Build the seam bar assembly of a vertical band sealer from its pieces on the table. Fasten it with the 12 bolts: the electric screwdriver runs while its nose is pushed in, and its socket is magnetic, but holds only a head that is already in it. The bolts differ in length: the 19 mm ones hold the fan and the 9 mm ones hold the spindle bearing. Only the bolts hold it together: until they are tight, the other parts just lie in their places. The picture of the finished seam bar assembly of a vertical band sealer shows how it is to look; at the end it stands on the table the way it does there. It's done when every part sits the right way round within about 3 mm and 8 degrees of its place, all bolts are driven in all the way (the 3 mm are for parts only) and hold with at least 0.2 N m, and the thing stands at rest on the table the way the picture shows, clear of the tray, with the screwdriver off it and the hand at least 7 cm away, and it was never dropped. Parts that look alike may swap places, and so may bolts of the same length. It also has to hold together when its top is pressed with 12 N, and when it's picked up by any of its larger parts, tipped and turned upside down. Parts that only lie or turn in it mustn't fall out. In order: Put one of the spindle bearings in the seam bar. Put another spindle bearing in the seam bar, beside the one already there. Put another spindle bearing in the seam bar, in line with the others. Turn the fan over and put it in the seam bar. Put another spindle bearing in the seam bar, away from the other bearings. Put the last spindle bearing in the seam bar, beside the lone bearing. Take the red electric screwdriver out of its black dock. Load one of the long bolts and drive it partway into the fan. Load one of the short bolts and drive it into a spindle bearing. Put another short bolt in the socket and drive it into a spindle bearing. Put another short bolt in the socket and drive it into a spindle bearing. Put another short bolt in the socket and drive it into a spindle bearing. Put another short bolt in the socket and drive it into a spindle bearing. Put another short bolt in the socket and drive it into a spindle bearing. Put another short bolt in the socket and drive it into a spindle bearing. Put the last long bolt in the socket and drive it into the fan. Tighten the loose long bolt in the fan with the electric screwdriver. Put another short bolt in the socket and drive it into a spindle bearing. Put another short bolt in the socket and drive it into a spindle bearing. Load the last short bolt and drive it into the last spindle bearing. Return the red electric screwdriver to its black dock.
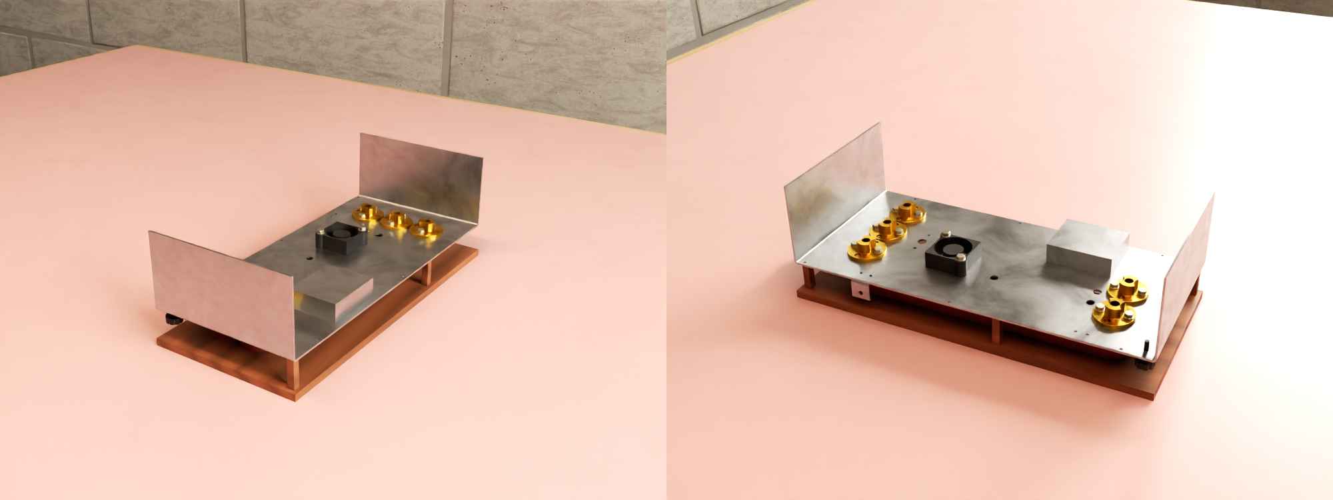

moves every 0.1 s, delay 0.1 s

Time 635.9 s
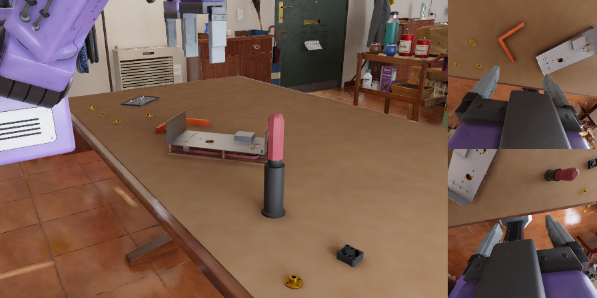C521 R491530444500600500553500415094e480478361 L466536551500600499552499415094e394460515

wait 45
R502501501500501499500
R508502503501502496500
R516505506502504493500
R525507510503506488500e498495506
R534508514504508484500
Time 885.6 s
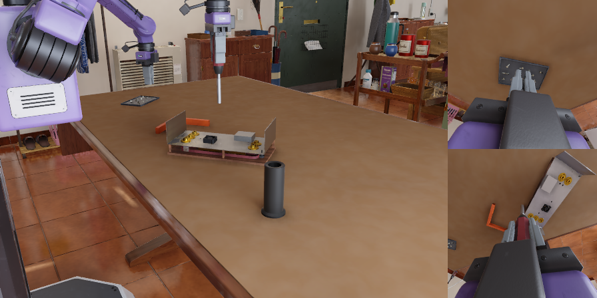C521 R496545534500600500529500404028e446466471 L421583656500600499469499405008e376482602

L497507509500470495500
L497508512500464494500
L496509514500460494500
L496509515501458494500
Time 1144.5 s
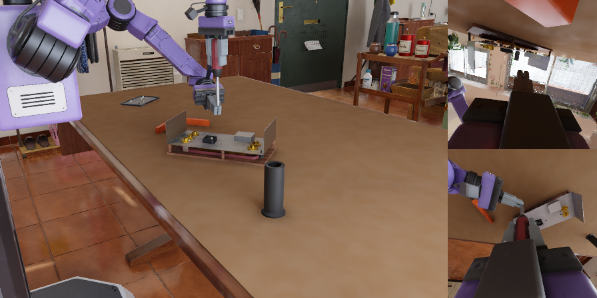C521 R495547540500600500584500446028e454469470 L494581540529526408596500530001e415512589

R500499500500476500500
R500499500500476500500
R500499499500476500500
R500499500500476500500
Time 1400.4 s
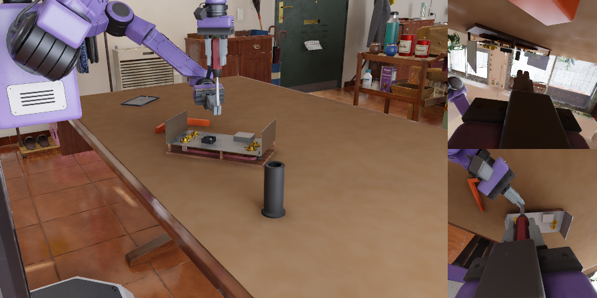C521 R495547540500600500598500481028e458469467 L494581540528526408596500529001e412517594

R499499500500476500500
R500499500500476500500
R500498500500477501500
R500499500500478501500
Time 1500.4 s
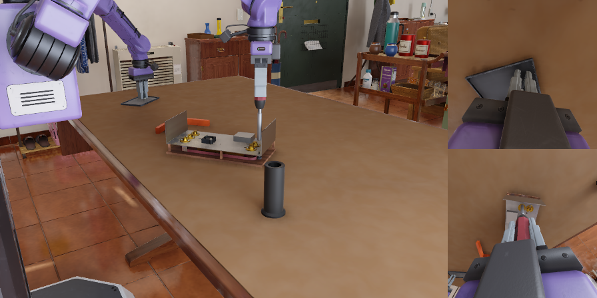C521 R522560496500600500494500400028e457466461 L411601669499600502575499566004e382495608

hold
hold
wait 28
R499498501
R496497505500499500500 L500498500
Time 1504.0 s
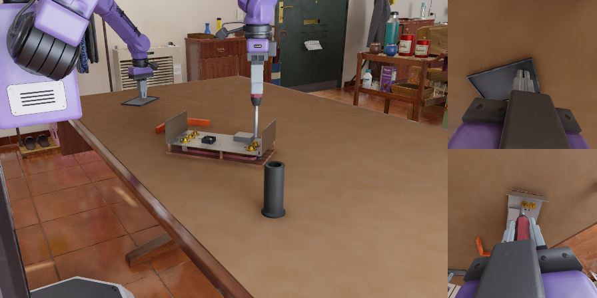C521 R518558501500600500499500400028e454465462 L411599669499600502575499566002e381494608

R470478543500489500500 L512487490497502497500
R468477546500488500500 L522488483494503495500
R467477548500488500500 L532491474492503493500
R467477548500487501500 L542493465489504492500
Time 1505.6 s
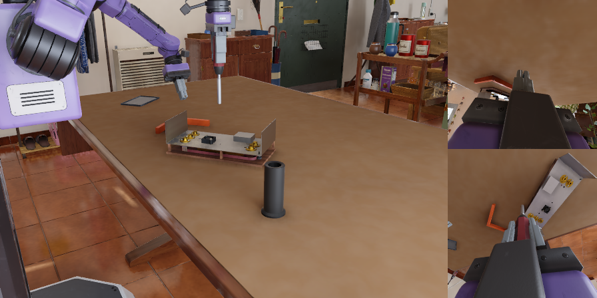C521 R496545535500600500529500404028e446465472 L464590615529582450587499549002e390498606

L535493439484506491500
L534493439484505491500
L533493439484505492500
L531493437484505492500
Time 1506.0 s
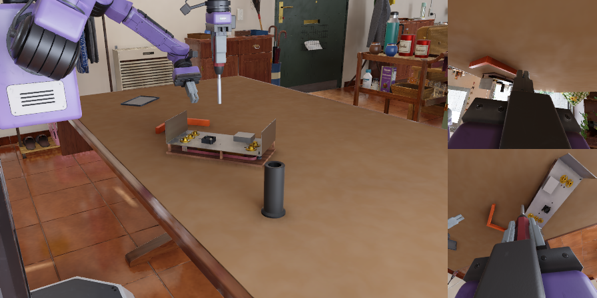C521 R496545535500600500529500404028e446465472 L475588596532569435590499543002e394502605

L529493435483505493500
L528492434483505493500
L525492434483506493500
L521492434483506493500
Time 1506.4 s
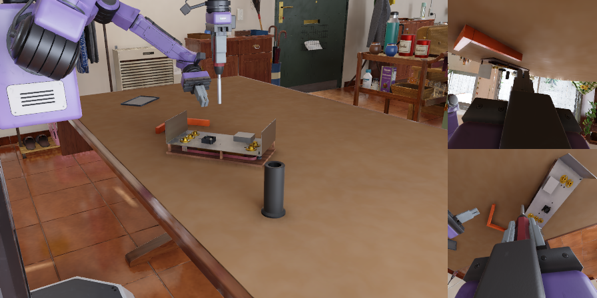C521 R496545535500600500529500404028e446465472 L485585575532553421593500538002e400508603

L517493435483505494500
L515493437484505494500
L513494441485504495500
L512495448488504495500
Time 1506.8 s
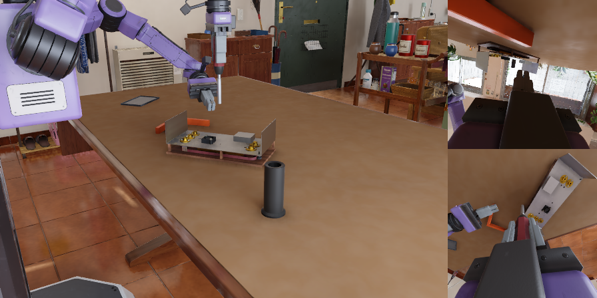C521 R496545535500600500529500404028e446465472 L490583554530535411595500532002e405515600

L511496457490503497500
L509497468494502498500
L506499478
L503500487
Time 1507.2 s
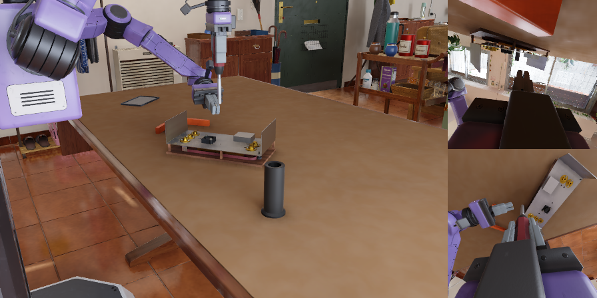C521 R496545535500600500529500404028e446465472 L493582542528527408596500529002e409519597

L501500492
L501500496
hold
hold
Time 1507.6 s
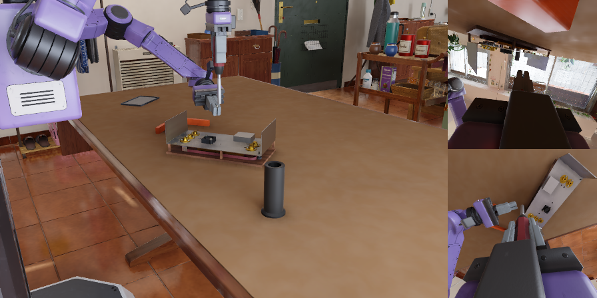C521 R496545535500600500529500404028e446465472 L494582540528527408596500529002e410519596

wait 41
R499499502
R498500506e504502500
R496501510
R496501512e508505502
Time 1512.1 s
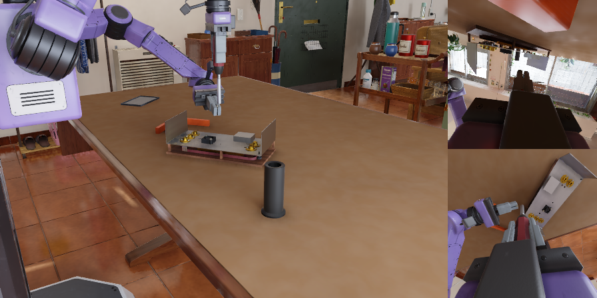C521 R496545536500600500529500404028e447466473 L494582540528527408596500529002e410519596

R496502512
R497502511
R497504507
R498504504
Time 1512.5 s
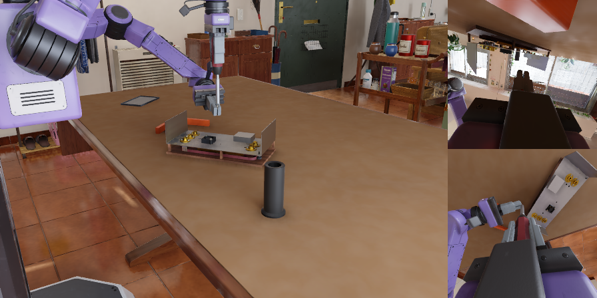C521 R495546540499600500529500404028e448468474 L494582540528527408596500529002e410519596

R499504501
hold
R500502499
hold
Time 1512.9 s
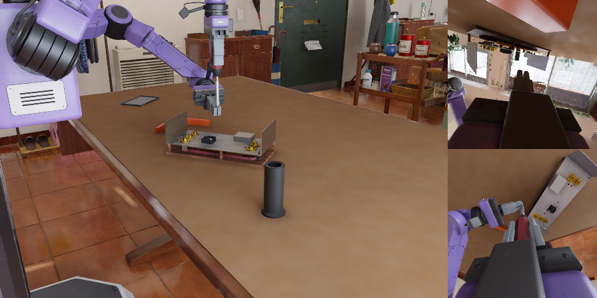C521 R494547540500600500529500404028e448468474 L494582540528527408596500529002e410519596

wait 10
R500499499
R500499498500497500500
R500499498500492500500
R499500499501486500500
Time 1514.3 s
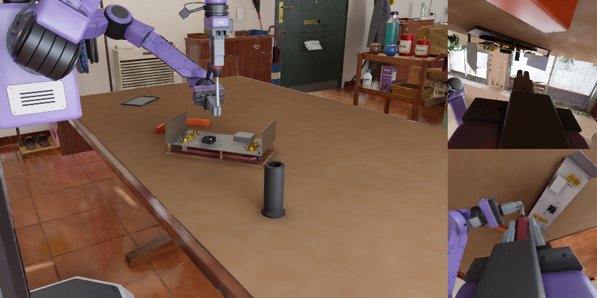C521 R495547540499600500532500405028e449468474 L494582540528527408596500529002e410519596

R499500500500481500500 L499499500
R499500500500478500500
R500500500500477500500
R500500499500476500500
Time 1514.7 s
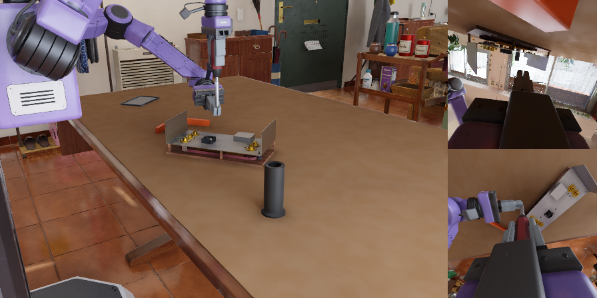C521 R494547540499600500552500415028e451468472 L494582540528527408596500529002e410519596

R500500499500476500500
R500500499500476500500 L500499499499500499500
R500500500500476500500
R500500500500476500500
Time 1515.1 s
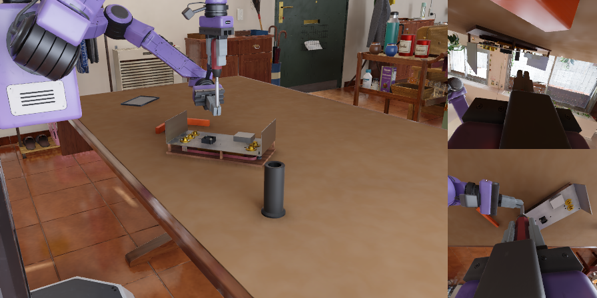C521 R495548540499600500573501432028e453468470 L494582540528526408596499529002e410519596

R500500500500476500500
R500500500500476500500
R499500500500476499500
R499499500500476500500
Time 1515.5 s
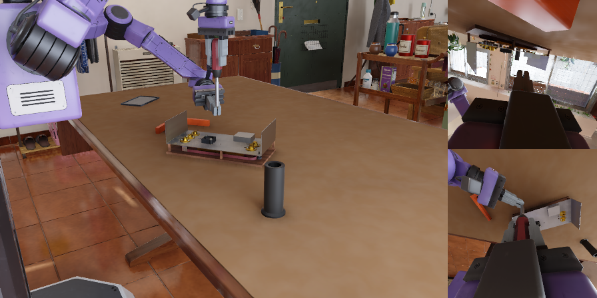C521 R495548540499600500589501455028e456469469 L494582540529526408596499529002e410519596

R499499500500476500500
R499499500500476500500
R500499500500476500500
R500499500500476500500
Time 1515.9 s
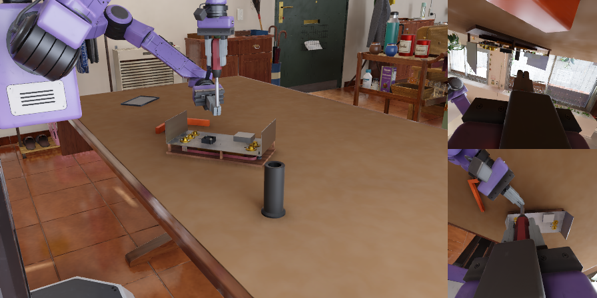C521 R495548540500600500598500480028e458470468 L494582540529526408596499529001e410519596

R500499500500476500500
R500499500500476500500e511505493
R500499500500476500500
R500499499500477500500
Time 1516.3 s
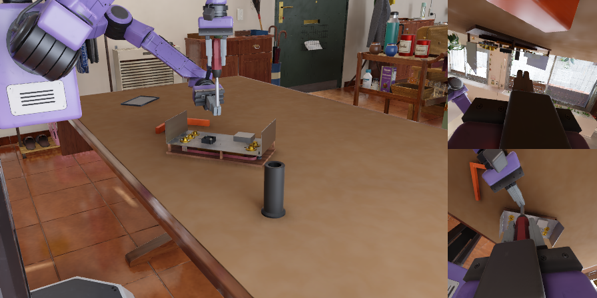C521 R494548540500600499600500508028e462472466 L494582540529526408596499529001e410519596

R500499499501479500500
R500499500500484500500
R500499500500490500500
hold
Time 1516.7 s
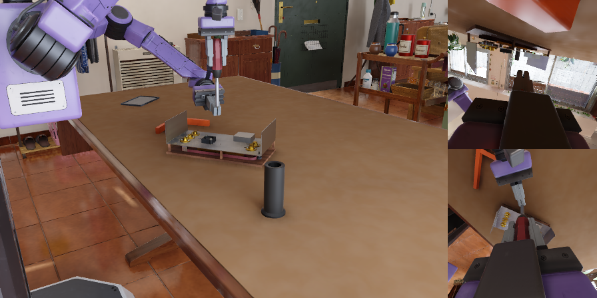C521 R495548540499600499596501528028e464473465 L494582540529526408596499529002e410519596

hold
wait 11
L500500500500500500515
L500500500500500500508
hold
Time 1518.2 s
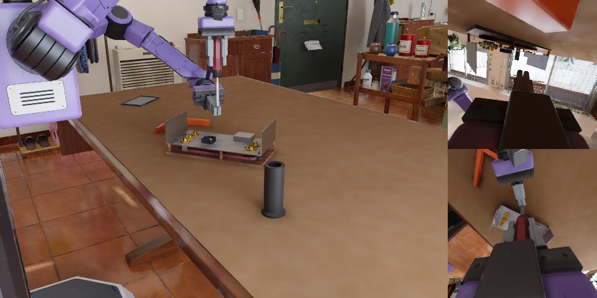C521 R495548540499600500596501529028e464473464 L494582540529526408596499529002e410519596

hold
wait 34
L499500500
L499499502
L498499504
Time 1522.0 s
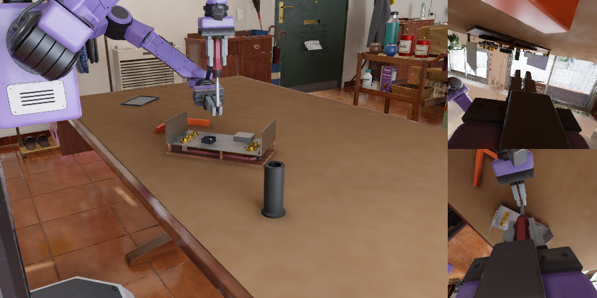C521 R495548540499600500596501529028e464473464 L494582540529526408596499529009e410520596

R499498500 L497499508
R500497500 L495500513501501500500
R500494498500502500500 L493498521503503501500
R502493495500506500500 L492495529506506502500
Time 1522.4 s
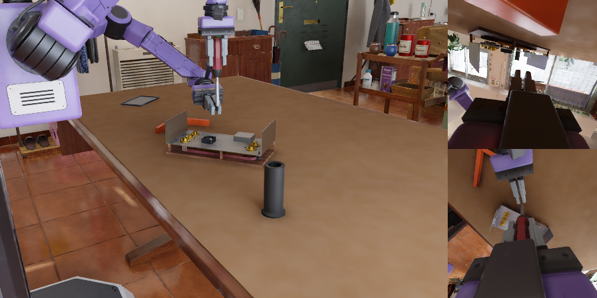C521 R495547540499600500596501528028e464473464 L492582544528527408596499528009e409519597

R505494489500512500500 L490491538511510503500
R508496484500519500500 L487488545516514503500
R511500479500527500500 L483485552522519503500
R514503475500534500500 L478483557526523503500
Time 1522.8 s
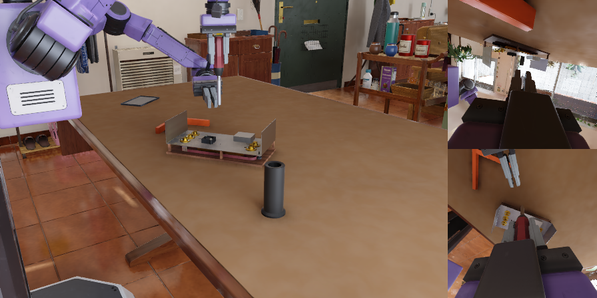C521 R497546536499600500599501510028e463470462 L489578558514541410599498515009e409514597

R516505471500538500500 L473482560528525502500
R516506469500540500500 L468481561529525500500
R516506468500541500500 L462481560529525497500
R516506469499541500500 L456480559529526495500e480460504
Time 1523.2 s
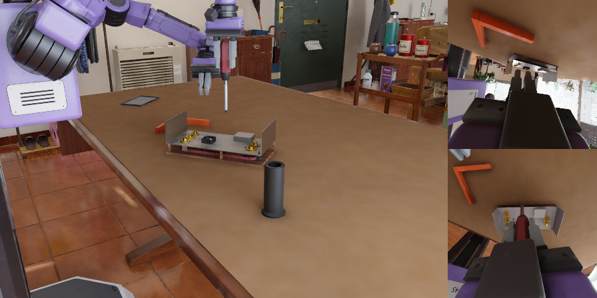C521 R502548526499600500594501467028e460467458 L479573577492568427599498488009e409505595

R516507469499541500500 L452482556529526494500
R517507470499541500500 L450482553528526492500
R518507469500541499500e495494493 L448482548527526490500
R518507469500541499500 L446482544526526488500
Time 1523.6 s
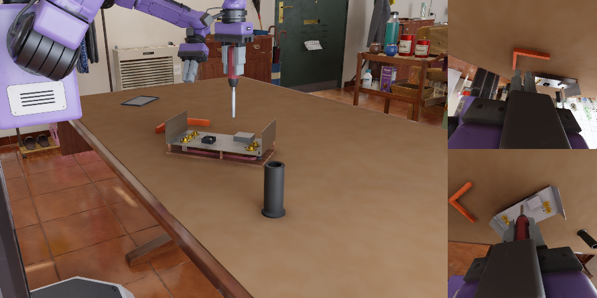C521 R508551516499600500569501428028e458465456 L463567595482588455592498460009e398490597

R517507468500541500500 L443482539525526486500e433455508
R516507469500541500500 L443482535524526485500
R515507470500540500500 L447484529521524485500
R514508472500537499500 L454486523518521486500
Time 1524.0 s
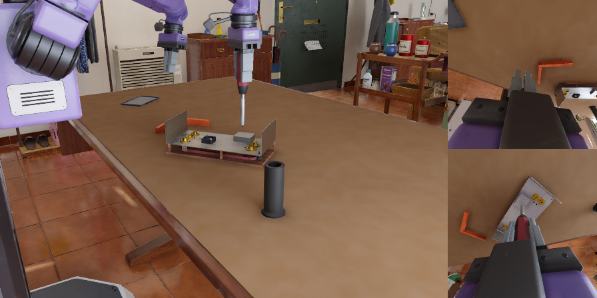C521 R513554506499600500529501404028e457464455 L445562607490598485577498436009e375477599

R512509475500531499500 L465490516513516489500e441494505
R510510479499525500500 L476493510509512492500
R507511486499517500500 L487497505
R504511492
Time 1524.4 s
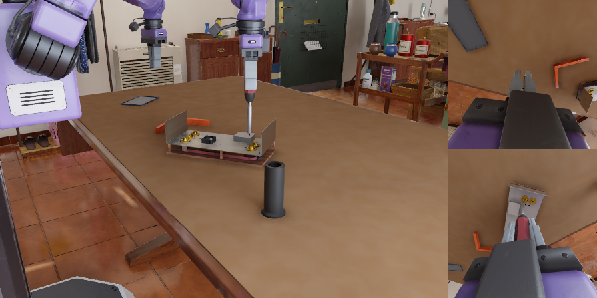C521 R517557499499600500498500400028e456463455 L436559611500600498566499425009e358475601

R502509497500504500500
R501506499
R500503499
hold
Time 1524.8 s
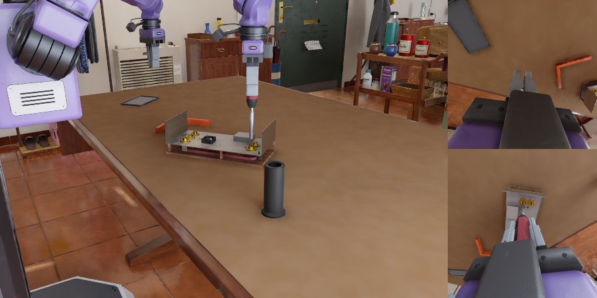C521 R517560498499600500494500400028e457464456 L435559612500600499565499424009e358475601

hold
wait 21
R500501500
R500502500
R500503500
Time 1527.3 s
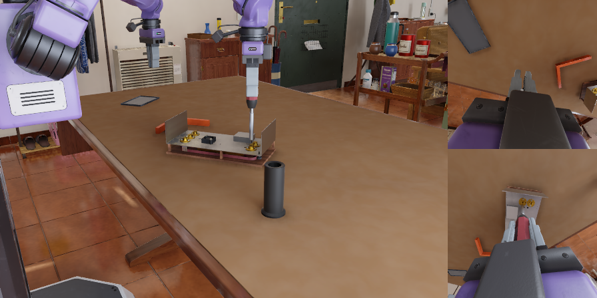C521 R517561498499600500494500400028e457464456 L435559612500600499565499424009e358475601

R500503500
R501502500
R501501500
hold
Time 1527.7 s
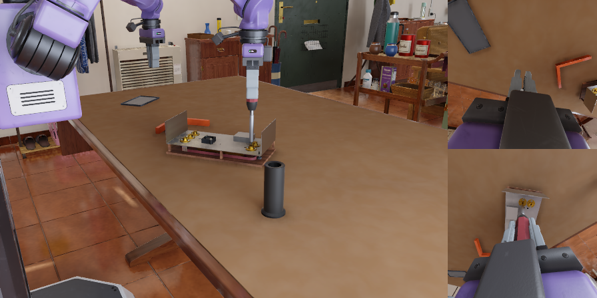C521 R517562498499600500494500400028e458465457 L435559612500600499565499424009e358475601

R500500501
R499501501
R498501501
R498501500
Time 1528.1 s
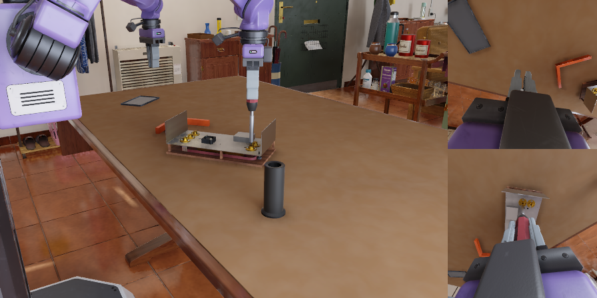C521 R517562498499600500494500400028e458465457 L435559612500600499565499424009e358475601

R498500499
R499500498
R500500498
R501500498
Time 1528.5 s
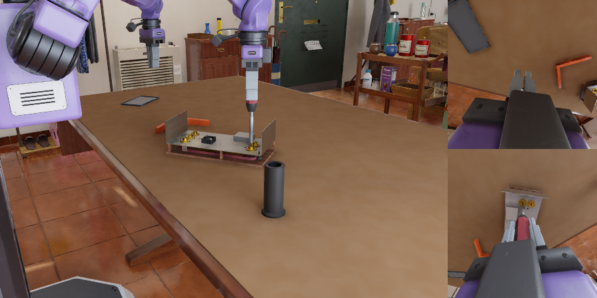C521 R517563498500600500494500400028e458465457 L435559612499600499565499424009e358475601

R502501499
R502501501
hold
R500501503
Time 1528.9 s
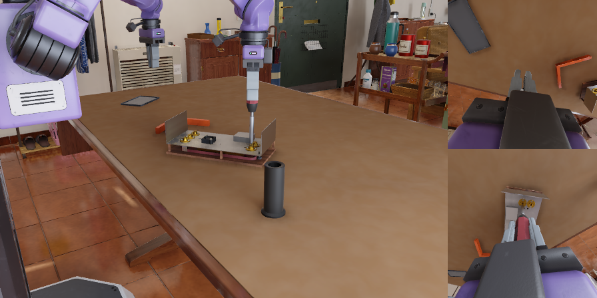C521 R518563498499600500494500400028e458465457 L435559612500600499565499424009e358475601

hold
R499500501
hold
R500500499
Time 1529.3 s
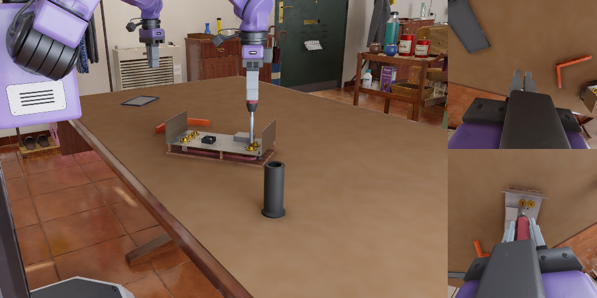C521 R517563498499600499494499400028e458465457 L435559612500600499565499424009e358475601

hold
hold
hold
hold
Re493499511
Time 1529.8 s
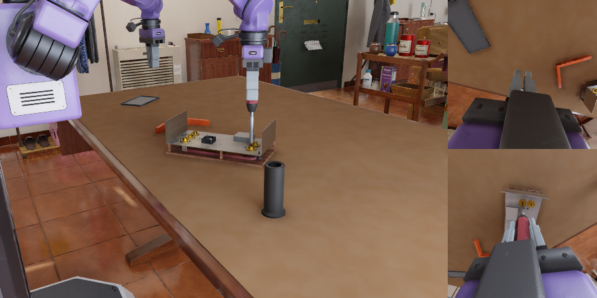C521 R517563498499600500494500400028e458465457 L435559612500600499565499424009e358475601

hold
hold
hold
hold
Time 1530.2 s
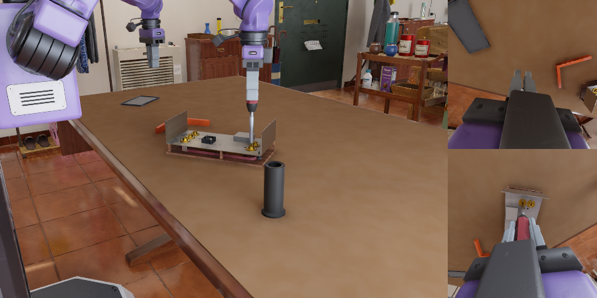C521 R517563498499600500494500400028e456465460 L435559612500600499565499424009e358475601

hold
R500504500
R500507500
R500509500
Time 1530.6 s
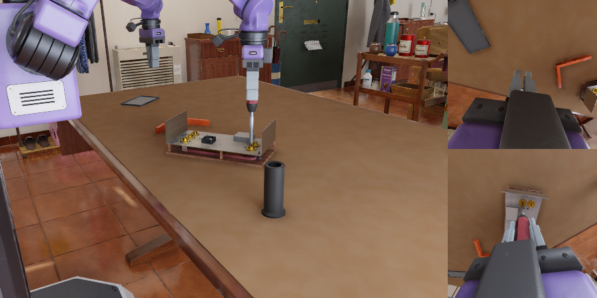C521 R517563498499600500494500400028e456465460 L435559611500600499565499424009e358475601

R500509500
R500507500
hold
hold
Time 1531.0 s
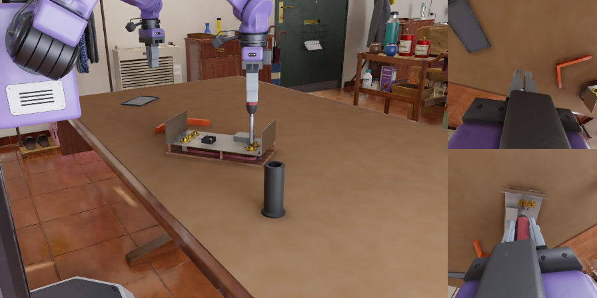C521 R517564498500600500494500400028e457465460 L435559611500600499565499424009e358475601

hold
R500507500
hold
hold
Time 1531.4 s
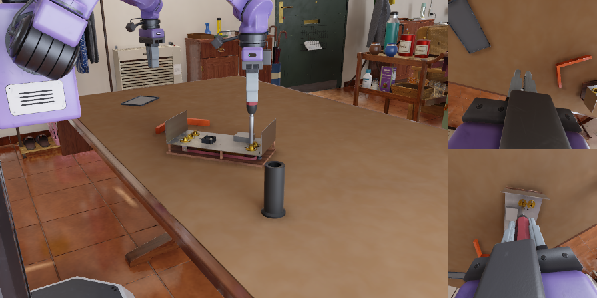C521 R517564498500600500494500400028e457465460 L435559611500600499565499424009e358475601

hold
hold
hold
hold
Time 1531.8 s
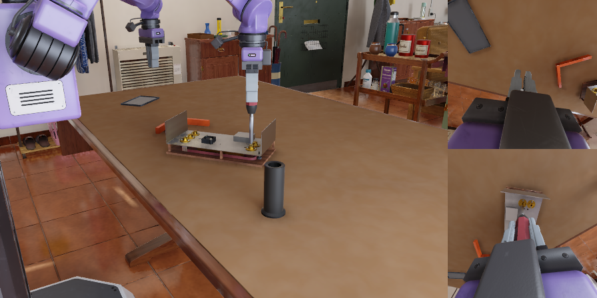C521 R517564498500600500494500400028e457465460 L435559612500600499565499424009e358475601

hold
R501507500
hold
hold
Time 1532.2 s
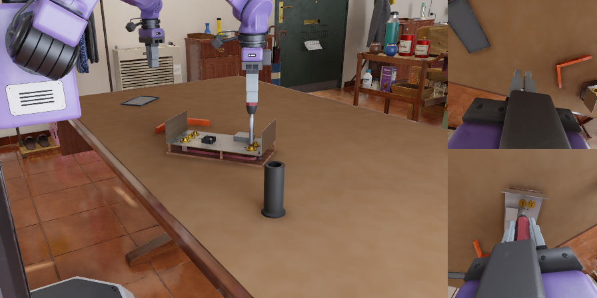C521 R517564498500600500494500400028e457465460 L435559612500600499565499424009e358475601

R500507500
hold
hold
hold
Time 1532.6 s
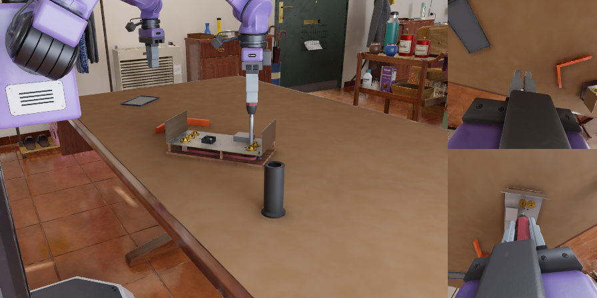C521 R517564498500600500494500400028e457465460 L435559611500600499565499424009e358475601

hold
R501507500
hold
R500507500
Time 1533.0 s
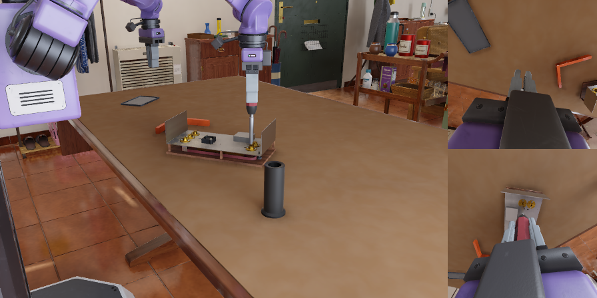C521 R517564498500600500494500400028e457465460 L435559611500600499565499424009e358475601

hold
R500507500
hold
hold
